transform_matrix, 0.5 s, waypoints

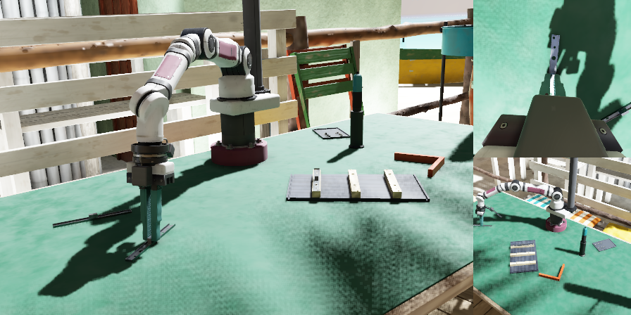R 358 -477 17, 8 -13 -99, -84 -55 0, 7. Camera 1165 -850 396, -78 56 -26, 60 80 -5
matrix: 0.539 -0.838 0.083 0.358 -0.828 -0.545 -0.130 -0.477 0.154 0.001 -0.988 0.017; gripper: 0.007

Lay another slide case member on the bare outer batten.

matrix: 0.651 -0.753 0.090 0.374 -0.744 -0.658 -0.120 -0.455 0.150 0.011 -0.989 0.062; gripper: 0.000
